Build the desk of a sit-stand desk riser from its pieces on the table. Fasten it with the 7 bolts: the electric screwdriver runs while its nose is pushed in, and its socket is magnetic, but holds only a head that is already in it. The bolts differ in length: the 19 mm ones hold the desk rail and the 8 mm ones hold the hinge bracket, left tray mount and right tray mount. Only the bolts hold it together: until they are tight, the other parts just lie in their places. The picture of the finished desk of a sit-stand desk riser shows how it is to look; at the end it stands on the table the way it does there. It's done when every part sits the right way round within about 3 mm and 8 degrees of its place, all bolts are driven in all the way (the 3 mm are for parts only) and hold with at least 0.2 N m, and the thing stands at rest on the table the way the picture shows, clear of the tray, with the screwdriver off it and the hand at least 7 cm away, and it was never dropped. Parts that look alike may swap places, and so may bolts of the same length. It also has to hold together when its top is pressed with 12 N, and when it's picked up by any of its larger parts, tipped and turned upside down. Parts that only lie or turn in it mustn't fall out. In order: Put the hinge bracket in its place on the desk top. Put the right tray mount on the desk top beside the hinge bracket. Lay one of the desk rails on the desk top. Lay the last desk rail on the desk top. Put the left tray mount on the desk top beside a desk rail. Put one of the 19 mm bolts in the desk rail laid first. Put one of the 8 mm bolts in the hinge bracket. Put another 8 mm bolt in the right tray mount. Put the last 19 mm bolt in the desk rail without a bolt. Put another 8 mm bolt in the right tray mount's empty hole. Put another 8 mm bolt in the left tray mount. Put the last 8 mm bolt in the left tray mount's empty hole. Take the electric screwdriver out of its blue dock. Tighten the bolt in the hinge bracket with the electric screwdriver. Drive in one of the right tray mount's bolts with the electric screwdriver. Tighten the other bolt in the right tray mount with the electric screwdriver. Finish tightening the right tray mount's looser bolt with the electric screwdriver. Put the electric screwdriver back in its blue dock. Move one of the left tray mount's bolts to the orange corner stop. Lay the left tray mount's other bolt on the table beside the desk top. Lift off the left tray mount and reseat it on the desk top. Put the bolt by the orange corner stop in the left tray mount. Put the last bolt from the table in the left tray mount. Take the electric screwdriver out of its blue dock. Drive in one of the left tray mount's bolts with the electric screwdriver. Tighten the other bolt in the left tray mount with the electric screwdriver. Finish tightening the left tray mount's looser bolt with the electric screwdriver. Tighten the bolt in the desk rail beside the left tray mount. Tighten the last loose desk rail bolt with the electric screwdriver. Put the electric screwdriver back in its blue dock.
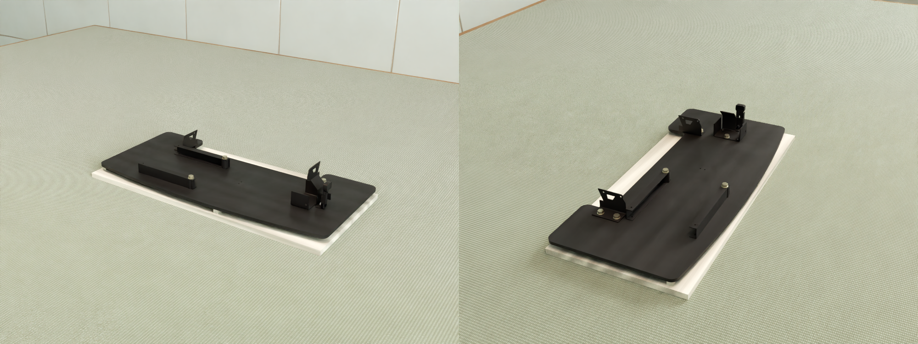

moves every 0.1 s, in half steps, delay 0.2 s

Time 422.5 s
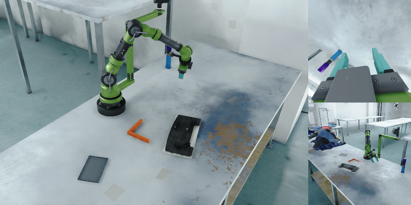C534 R548707645504584554475553419066e478623604

R480488598522436444500
R480488598520438440500e509504505
R481490600520442437500
R482490603521444435500
R483492601519450436500
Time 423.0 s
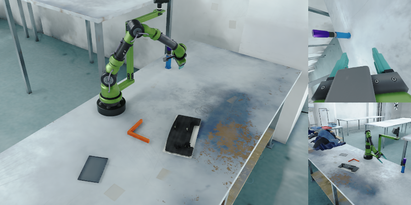C534 R543703674505569572555558440066e478624604

R483492601519456438500
R483490601516464444500
R483488601512472451500
R482488603510478463500
R484488600507484471500
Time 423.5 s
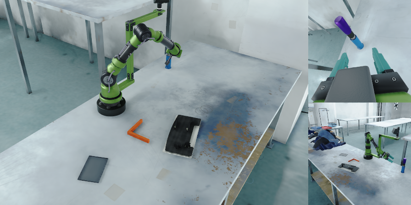C534 R538701702507553585596520480066e487629605

R484490588505490480500
R486492571504494490500
R491494549503498494500
R495496526
R498498511
